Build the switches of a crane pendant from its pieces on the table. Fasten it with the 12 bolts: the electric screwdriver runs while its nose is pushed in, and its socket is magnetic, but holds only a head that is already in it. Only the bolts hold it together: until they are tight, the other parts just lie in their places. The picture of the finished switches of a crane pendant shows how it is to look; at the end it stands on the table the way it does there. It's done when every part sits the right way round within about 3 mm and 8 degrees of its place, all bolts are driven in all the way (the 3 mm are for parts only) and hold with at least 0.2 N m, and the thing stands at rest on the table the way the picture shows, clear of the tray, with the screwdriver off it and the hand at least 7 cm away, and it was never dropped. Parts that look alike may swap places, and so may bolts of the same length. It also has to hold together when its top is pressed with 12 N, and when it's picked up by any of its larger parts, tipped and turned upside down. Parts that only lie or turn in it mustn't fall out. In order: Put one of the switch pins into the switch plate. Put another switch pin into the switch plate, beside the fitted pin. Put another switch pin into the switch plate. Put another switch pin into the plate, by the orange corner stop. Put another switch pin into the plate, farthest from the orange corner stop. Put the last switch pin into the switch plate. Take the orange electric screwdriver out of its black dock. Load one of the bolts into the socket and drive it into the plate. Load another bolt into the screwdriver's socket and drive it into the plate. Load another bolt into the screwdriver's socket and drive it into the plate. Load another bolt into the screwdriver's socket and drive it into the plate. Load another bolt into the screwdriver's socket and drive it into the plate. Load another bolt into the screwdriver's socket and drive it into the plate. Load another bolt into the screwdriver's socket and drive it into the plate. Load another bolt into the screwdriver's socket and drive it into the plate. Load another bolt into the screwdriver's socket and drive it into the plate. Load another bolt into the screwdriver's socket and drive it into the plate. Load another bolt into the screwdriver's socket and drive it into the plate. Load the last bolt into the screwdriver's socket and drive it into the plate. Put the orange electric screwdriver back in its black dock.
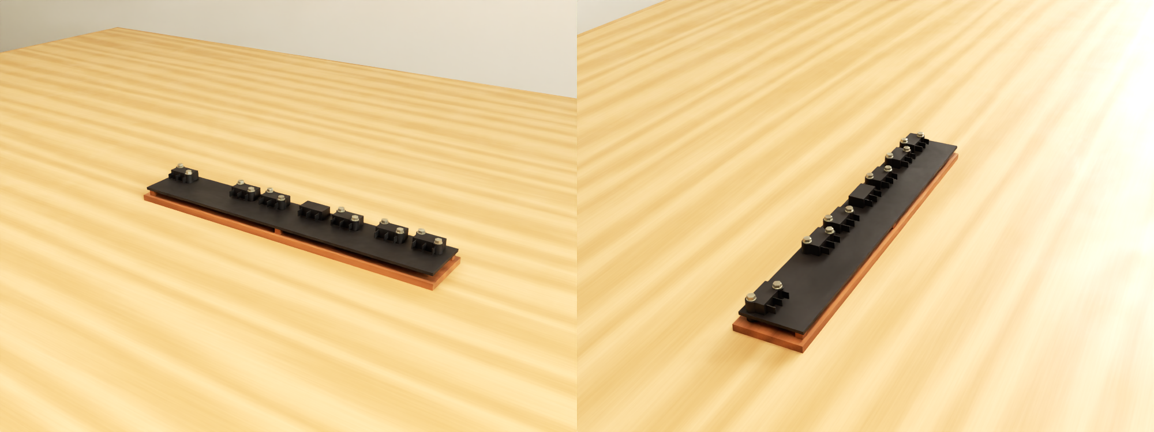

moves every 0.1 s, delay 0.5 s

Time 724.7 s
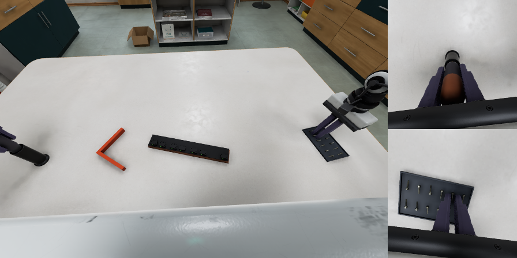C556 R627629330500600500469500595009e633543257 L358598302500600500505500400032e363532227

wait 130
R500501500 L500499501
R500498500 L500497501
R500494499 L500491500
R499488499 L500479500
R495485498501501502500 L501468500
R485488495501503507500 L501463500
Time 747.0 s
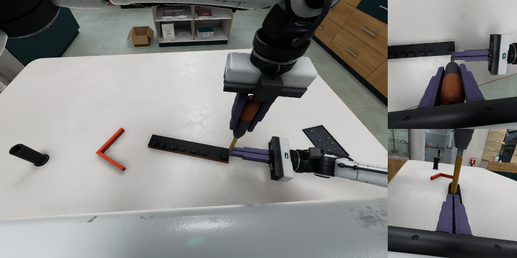C556 R530610302403511521521500598002e634552249 L530576302501600500599499487032e455505295

R500499500 L500500499500541500500
L500501499500548500500
L501500499500550500500
L501499499500548500500
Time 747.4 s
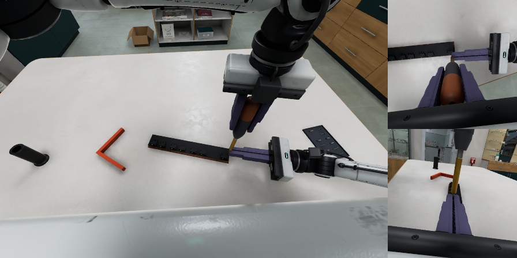C556 R530610302403511521521500598002e634552249 L530576302501600499598499482032e455506295

L501499499500544500500
L500499499500535500500
L500500499500522500500
L500500500500510500500
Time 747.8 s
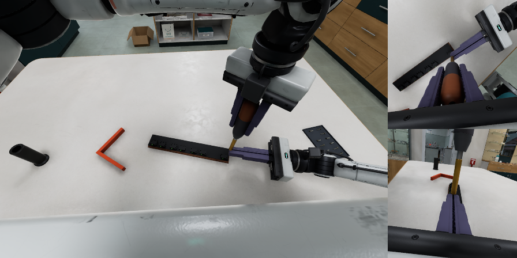C556 R530610303403510521521500598001e634552249 L530576302500600500571500430032e455509296

L500500500
L500500500500501500500
hold
hold
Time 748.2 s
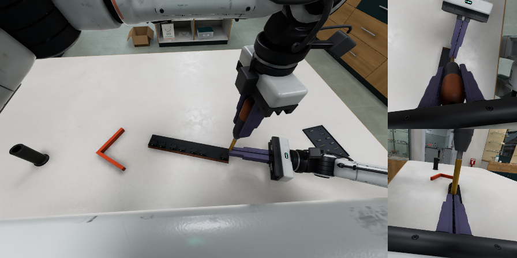C556 R530610303403510521521500598002e634552249 L530576302500600500514500401032e456512297

L500500500
hold
hold
hold
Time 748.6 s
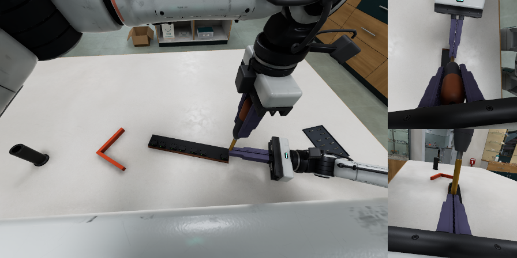C556 R530610303403510521521500598001e634552249 L530577302500600500505500400032e455512297

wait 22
R500500500500500500514
R500500500500500500512
hold
hold
hold
hold
R502500500
R505499499
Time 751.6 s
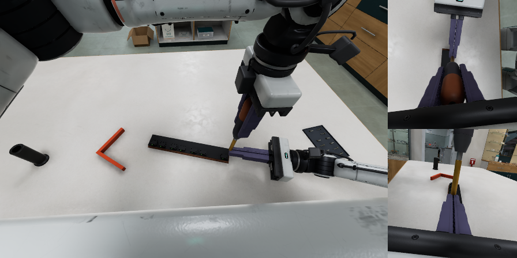C556 R530610303403510521521500598009e634552249 L530577302500600500505500400032e456512297

R511499498
R518499497
R525500499500500496500 L500500500
R529501504501499491500 L500502500
R533503510501499485500 L500507500
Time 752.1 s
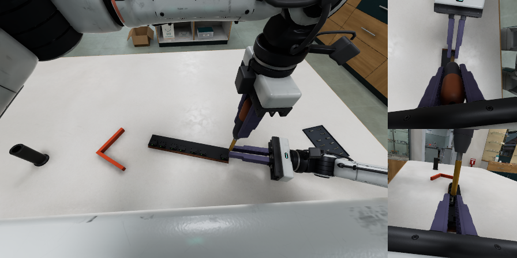C556 R530610303403510521521500598013e634552249 L530577302500600500505500400032e455512297

R540505516501498480500 L500513499
R545506519502497476500 L500517499
R548507520502497474500 L501518500
R550507521501496474500 L501515500
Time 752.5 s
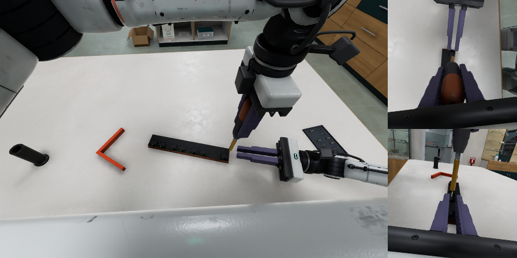C556 R536610302403511521521500598013e636548246 L530577302500600500505500400032e455513297

R551507520501496474500 L501508500
R551507520501495474495 L501503500
R550506519500494474500
R551505519499494474500
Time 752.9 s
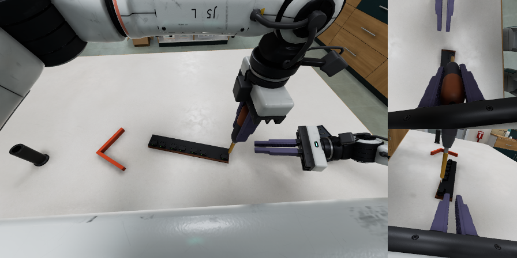C556 R555612308410539519517492598013e638538241 L530583302500600500505500400032e455515298

R552504519499494474504
R552503518498494474500
R552502518497493474500
R552502518497492475500
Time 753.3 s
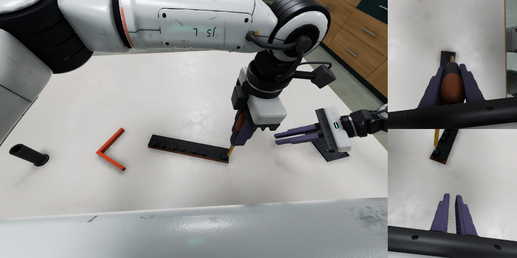C556 R577614317431571515506485599013e638535240 L531587302500600500505500400032e456518298

R550502517496492477500
R540505514497494481500e492503523
R525510509498496487500
R513514504499497493500
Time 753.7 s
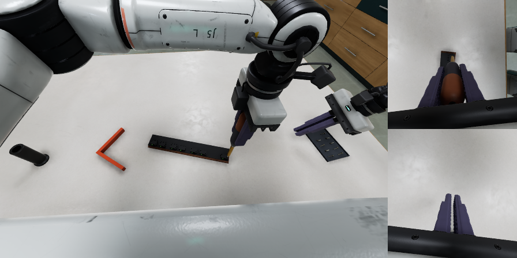C556 R600616325462592508492487599006e637538247 L531587302500600500505500400032e456518298

R505518501499498497500
R501516500
R499510500
R499504500
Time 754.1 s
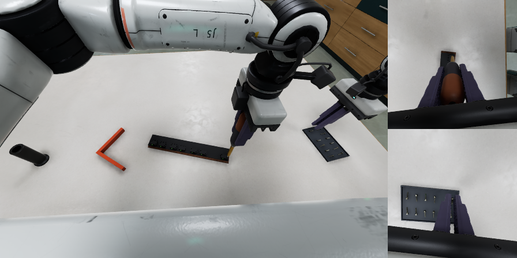C556 R621617333493600502479497598007e633541257 L531587302500600500505500400032e456518298

R499502500
hold
hold
hold
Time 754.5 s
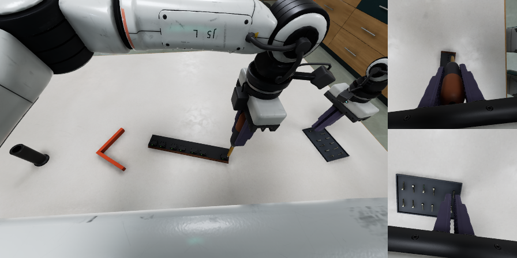C556 R625624334500600500477500597007e632543260 L531588302500600500505500400032e456518298

hold
hold
hold
hold
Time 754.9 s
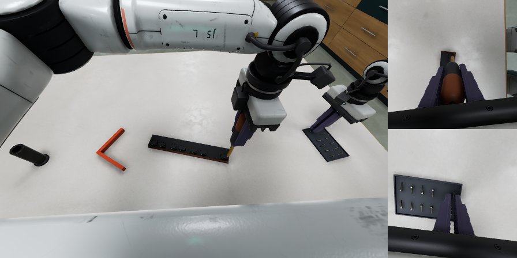C556 R625625334500600500477500597007e632543260 L531588302500600500505500400032e456518298

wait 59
L499500500
L499502499
L499503499
L499503499
L499502499
L499501500
hold
hold
L500499500
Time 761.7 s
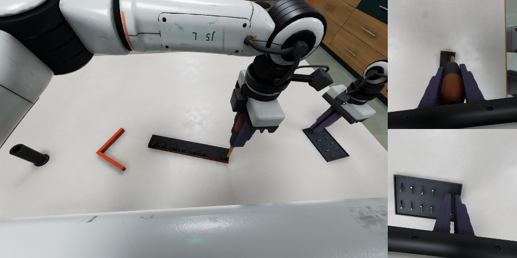C556 R624625334500600500477500597007e632543260 L530589302500600500505500400032e456518299

L500500500
hold
hold
L500500500
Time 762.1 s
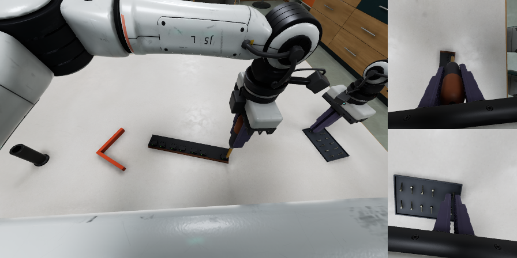C556 R624625334500600500477500597007e632543260 L530590302500600500505500400032e455519299

hold
hold
hold
L500501500
hold
hold
L500502500
hold
L500503500
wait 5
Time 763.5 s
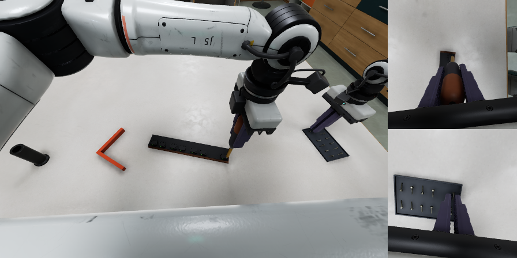C556 R624625334500600500477500597007e632543261 L530590302500600500505500400032e455519299

L501501500
hold
L501500500
L500498499
L500498500
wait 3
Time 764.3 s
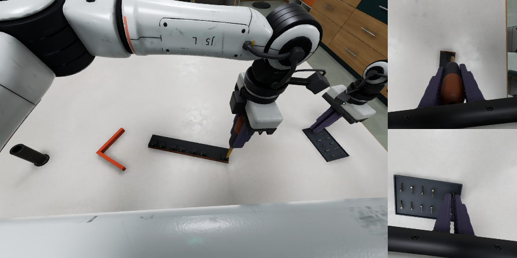C556 R625625334500600500477500597007e632543261 L530590302499600500505500400032e456519299

hold
L500500500
hold
hold
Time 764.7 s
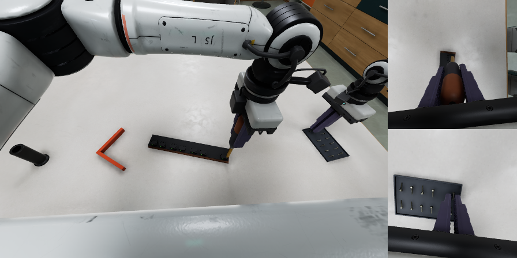C556 R624625334500600500476500597007e632543260 L530590302500600500505500400032e456519299

hold
hold
L501500499
hold
L500500500
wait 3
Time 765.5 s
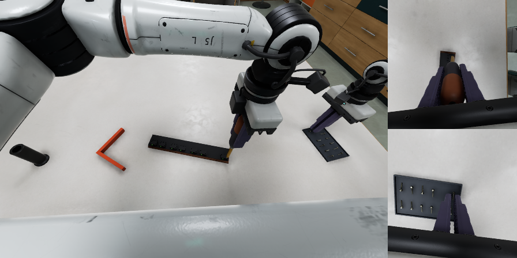C556 R624625334500600500477500597007e632543260 L530590302500600500505500400032e456519299

hold
L500500500
hold
hold
hold
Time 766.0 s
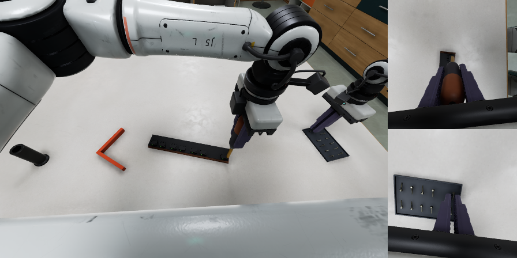C556 R625625334500600500477500597007e632543260 L530590302500600500505500400032e456519299

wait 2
L500500499
L500501499
L500502500
hold
L500501500
hold
L500500500
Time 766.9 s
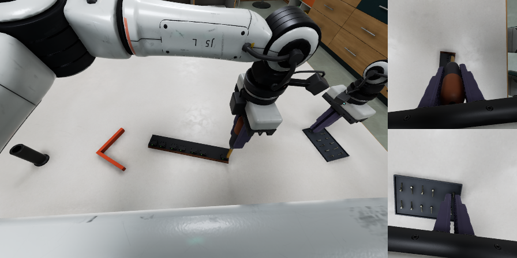C556 R624625334500600500477500597007e632543260 L530591302500600500505500400032e456519299

L500500500
L500501500
hold
L500501500
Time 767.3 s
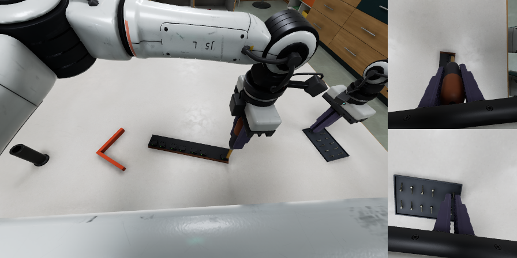C556 R624625334500600500477500597007e632543260 L530592302500600500505500400032e456520299

hold
hold
hold
hold
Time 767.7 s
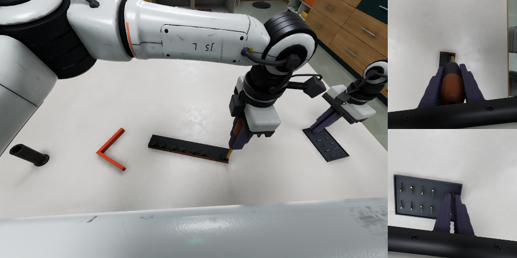C556 R624625334500600500477500597007e632543260 L530592302500600500505500400032e456520299

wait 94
R501501501
R501503501
R502505501500499500500
R503507501
R503506501500499500500
R501504500
R500503500
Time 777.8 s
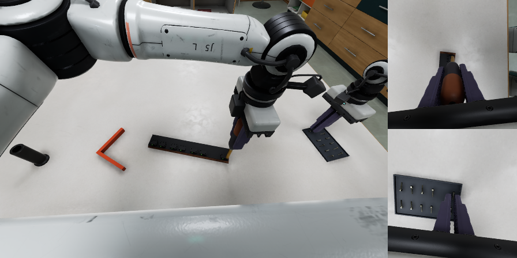C556 R625625334500600500477500597007e632543261 L530592302500600500505500400032e456520299

R500504500
R501504500
hold
R501504499 L500501500
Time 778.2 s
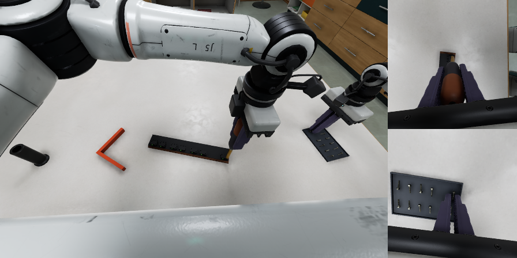C556 R626627335500600500475500597007e631544261 L530592302500600500505500400032e456520299

hold
hold
hold
hold
hold
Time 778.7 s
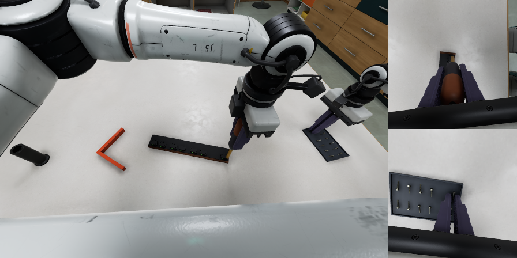C556 R626628335499600501475499597007e631544261 L531592302500600500505500400032e456520299

hold
R500502500
R500501499
R500499499
hold
R500499500
R500500501
R500502501
R500503501
R500504500
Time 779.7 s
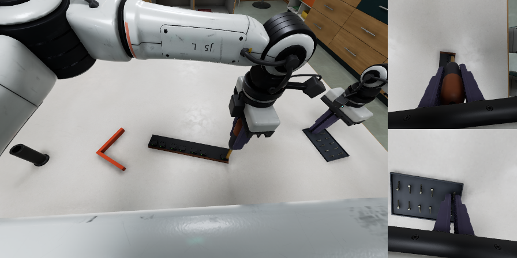C556 R626628334500600500475500597007e631544261 L530592302500600500505500400032e456520299

hold
R500505500
hold
hold
hold
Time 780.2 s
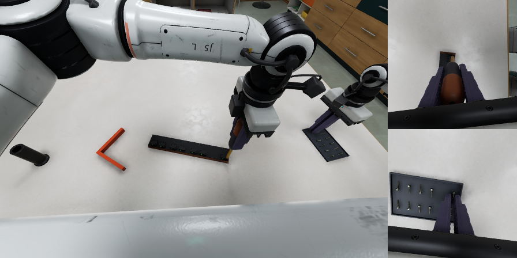C556 R626628335500600500475500597007e631544261 L530592302500600500505500400032e456520299

hold
hold
R500504500
R500503500
R500502499
R500500499
R500499499
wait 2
R500501501
R500502501
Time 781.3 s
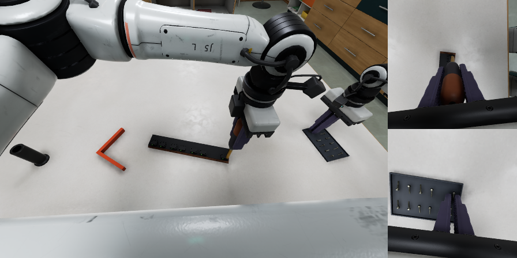C556 R626628335500600501475499597007e631544261 L530592302500600500505500400032e456520299

R500503500
R500504499
hold
R500505500
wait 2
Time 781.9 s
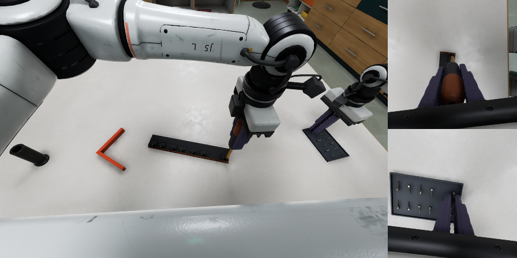C556 R626628335500600500475500597007e631544261 L530592302500600500505500400032e456520299

hold
hold
hold
hold
R501503499
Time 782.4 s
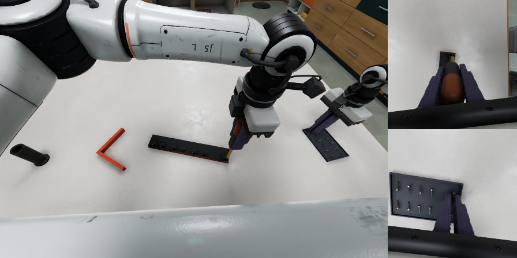C556 R626628335500600501475499597007e631544261 L531592302500600501505501400032e456520299

R501501499
R501497499
R501492499
R500490501
R499493501
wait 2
R500500500
hold
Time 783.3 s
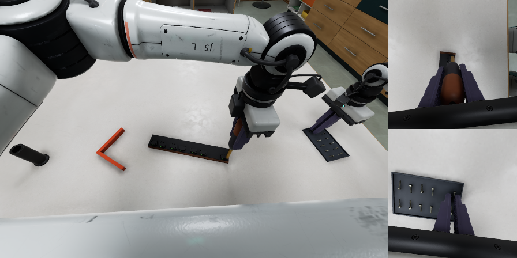C556 R626626334500600500475500597007e632544261 L530592302500600500505500400032e456520299

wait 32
R500501500
R500503501
R500506501
R500507501
R501506500
R501504500
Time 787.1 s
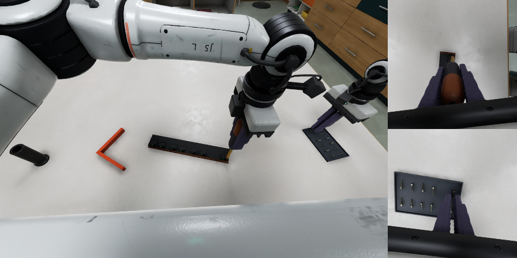C556 R626625334500600500475500597007e632543261 L530592302500600500505500400032e456520299

R500504500
R500505500
hold
R500504500
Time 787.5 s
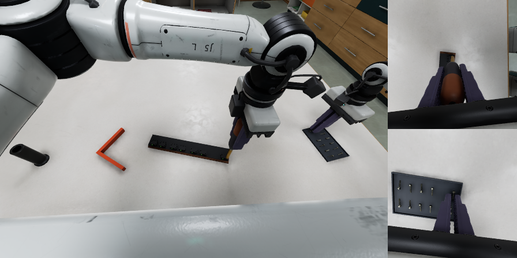C556 R626627335500600500475500597007e631544261 L530592302500600500505500400032e456520299

hold
hold
hold
hold
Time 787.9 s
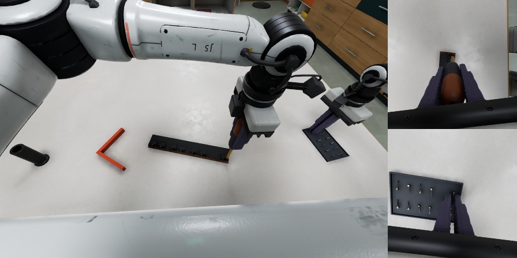C556 R626628335500600501475499597007e631544261 L530592302500600500505500400032e456520299

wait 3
R500502500
R500500500
R500499500
hold
hold
R499500500
R499502500
R500504499
R500504499
hold
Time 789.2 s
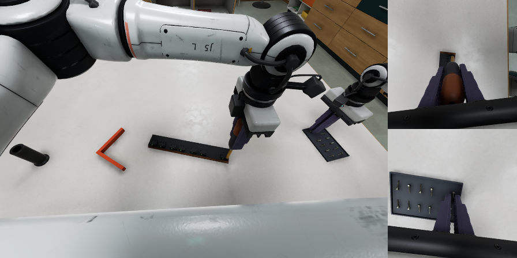C556 R626628335500600500475500597007e631544261 L530592302500600500505500400032e456520299

R501505499
hold
hold
hold
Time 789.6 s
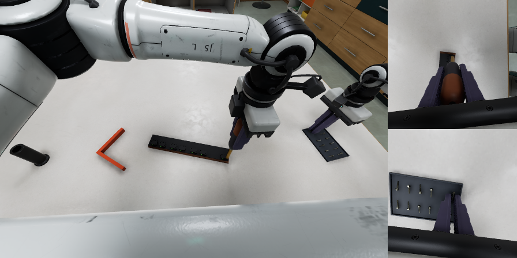C556 R626628335500600501475499597007e631544261 L530592302500600500505500400032e456520299

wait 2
R501504499
R501503498
R501501498
R501500498
R501499499
hold
R500500500
R500501500
R500503500
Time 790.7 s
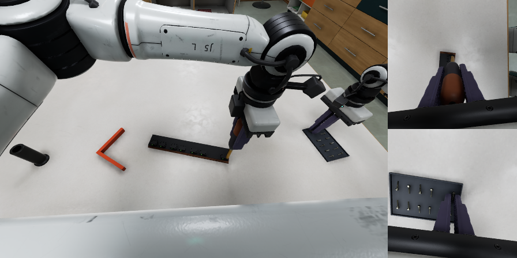C556 R626628335499600501475499597007e631544261 L530592302500600500505500400032e456520299

R499504500
R500503500
R500502500
hold
hold
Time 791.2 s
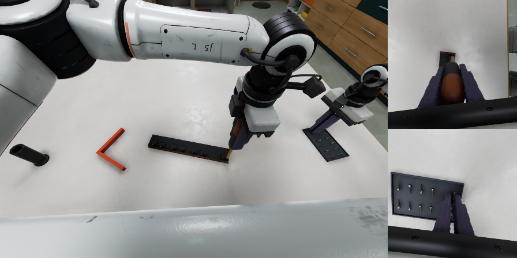C556 R626628334500600500475500597007e631544261 L530592302500600500505500400032e456520299

hold
hold
hold
R500501500500500500493
hold
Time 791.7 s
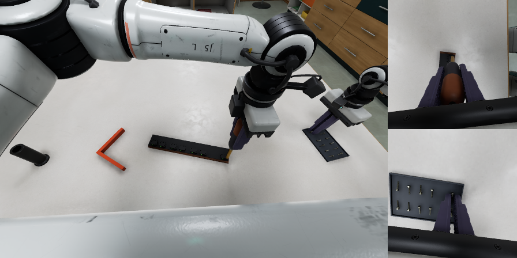C556 R626629334500600500475500597007e631545261 L530592302500600500505500400032e456520299

hold
hold
hold
hold
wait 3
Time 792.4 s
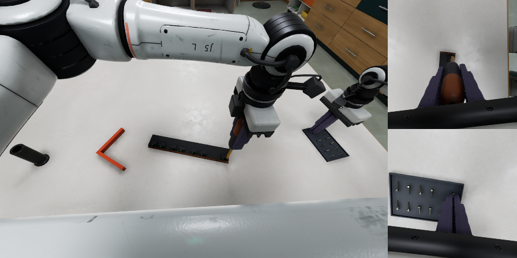C556 R626629334500600500475500597002e631545261 L530592302500600500505500400032e456520299

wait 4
R500499500
R500496500
R499489500
R497484499
R487486498500501503500
R475491496500502507500
R462495492500503510500
R453497489500505512500
R448497487499505513500
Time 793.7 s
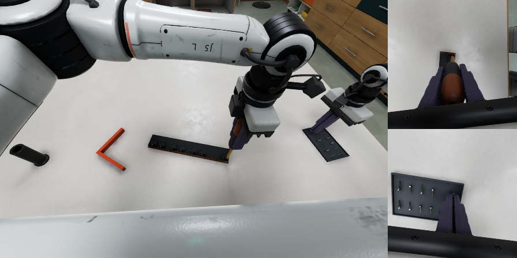C556 R625627334500600500475500597002e632544260 L530592302500600500505500400032e456520299

R446496486499504514500
R446495485499505514500
R446495484499505514500
R447495484499504514500
